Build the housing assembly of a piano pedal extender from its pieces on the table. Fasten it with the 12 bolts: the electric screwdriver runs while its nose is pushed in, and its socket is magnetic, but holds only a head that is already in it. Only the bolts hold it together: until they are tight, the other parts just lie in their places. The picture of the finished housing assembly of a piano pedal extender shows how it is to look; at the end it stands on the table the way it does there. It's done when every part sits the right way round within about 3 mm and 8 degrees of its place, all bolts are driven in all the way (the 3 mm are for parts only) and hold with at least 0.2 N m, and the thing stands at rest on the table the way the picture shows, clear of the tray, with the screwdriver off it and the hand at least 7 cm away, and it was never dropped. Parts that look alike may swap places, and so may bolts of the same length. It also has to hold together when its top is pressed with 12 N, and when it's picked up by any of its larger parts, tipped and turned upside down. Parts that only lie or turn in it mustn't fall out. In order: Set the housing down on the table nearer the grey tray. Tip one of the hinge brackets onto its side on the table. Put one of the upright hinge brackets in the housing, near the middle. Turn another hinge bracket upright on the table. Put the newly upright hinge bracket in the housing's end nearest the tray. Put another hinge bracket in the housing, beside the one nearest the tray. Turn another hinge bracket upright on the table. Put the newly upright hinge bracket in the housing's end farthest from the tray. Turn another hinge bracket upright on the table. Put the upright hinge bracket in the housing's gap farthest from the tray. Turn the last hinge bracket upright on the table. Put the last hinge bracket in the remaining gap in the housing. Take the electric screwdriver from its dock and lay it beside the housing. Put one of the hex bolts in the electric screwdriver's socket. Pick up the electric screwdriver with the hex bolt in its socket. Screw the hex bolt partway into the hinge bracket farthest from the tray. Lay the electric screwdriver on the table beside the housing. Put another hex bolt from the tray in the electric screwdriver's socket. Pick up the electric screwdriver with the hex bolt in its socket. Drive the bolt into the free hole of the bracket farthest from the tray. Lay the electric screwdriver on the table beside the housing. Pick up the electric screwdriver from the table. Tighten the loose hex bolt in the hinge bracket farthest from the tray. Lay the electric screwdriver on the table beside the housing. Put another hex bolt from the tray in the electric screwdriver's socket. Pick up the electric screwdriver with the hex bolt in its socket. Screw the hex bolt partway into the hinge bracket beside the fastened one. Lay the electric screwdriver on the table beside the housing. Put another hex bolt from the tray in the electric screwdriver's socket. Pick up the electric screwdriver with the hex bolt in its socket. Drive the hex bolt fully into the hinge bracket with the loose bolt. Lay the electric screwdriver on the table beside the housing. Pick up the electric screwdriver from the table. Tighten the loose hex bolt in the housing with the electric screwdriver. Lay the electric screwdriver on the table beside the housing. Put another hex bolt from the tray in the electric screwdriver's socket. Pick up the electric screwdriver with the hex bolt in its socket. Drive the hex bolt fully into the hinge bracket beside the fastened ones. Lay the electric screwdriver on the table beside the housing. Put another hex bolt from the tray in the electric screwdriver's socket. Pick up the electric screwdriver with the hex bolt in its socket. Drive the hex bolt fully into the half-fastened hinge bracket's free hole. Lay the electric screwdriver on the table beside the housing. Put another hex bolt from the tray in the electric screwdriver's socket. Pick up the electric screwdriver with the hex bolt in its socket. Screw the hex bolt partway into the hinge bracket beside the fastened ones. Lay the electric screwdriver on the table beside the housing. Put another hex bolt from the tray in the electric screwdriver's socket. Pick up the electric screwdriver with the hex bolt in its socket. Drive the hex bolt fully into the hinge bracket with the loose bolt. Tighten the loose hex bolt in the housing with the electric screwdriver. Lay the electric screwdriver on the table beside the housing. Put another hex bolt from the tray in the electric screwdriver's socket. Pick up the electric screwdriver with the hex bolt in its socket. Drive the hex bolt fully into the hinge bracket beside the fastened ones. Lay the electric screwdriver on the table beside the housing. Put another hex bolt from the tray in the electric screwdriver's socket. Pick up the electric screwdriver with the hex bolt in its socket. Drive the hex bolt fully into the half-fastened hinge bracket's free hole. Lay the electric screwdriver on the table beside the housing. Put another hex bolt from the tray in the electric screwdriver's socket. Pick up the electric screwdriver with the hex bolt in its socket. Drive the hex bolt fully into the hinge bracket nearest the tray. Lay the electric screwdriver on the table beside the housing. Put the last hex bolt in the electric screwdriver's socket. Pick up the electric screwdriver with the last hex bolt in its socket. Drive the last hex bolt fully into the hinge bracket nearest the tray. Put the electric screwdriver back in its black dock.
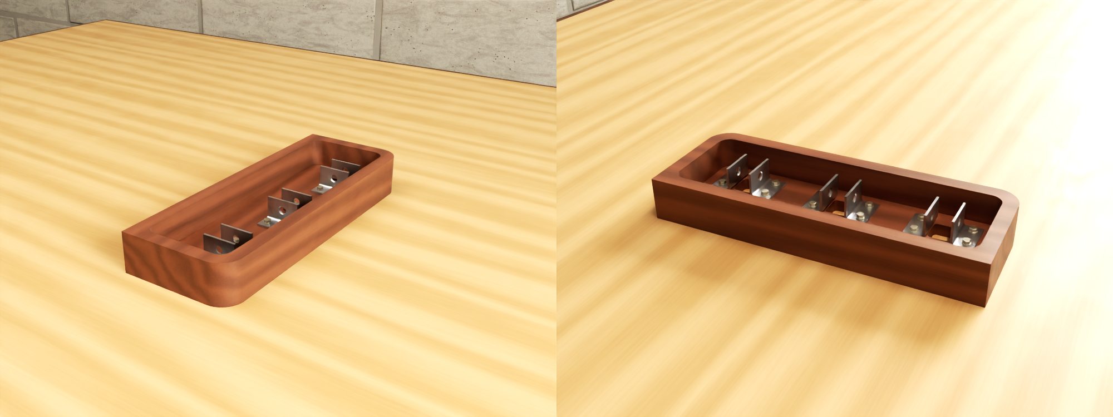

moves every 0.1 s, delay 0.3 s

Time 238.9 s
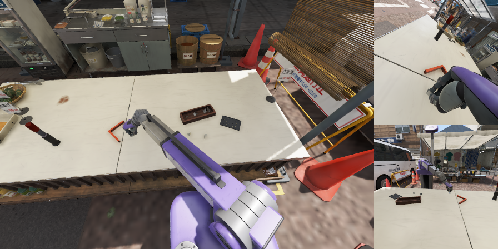C555 R415708379499600499402500522000t516542621i524556621m507555622r492530567l483531560e459652358 E495554

B501446500
B501452500
B501457500
B501466500
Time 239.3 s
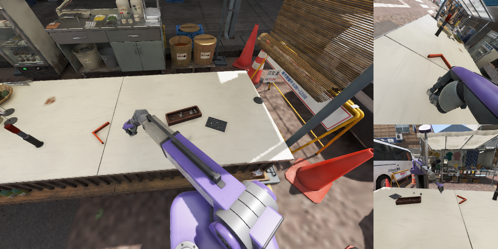C554 R414705380499600499402500522000t516542621i524556621m507555622r492530567l483531560e458650359 E495554

B500474500
B500484500
R500499499 B500492500
hold
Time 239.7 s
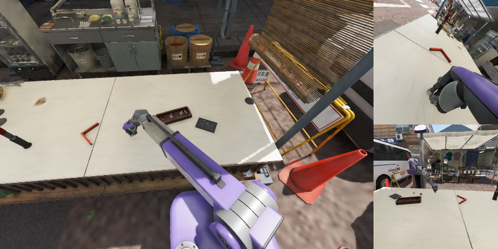C554 R412704381499600499402500522000t516542621i524556621m507555622r492530567l483531560e456648360 E495554

hold
hold
hold
hold
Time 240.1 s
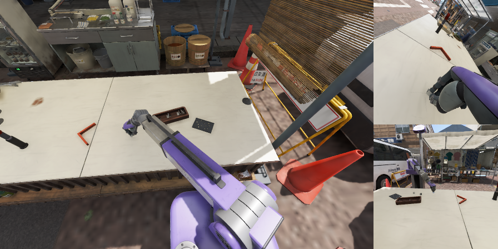C554 R410708378499600499402500521000t516542621i524556621m507555622r492530567l483531560e455652357 E495554

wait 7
R502498501
R506493506500498500500
R512487513500495501500
R520485523500491501500
R528486533500488501500
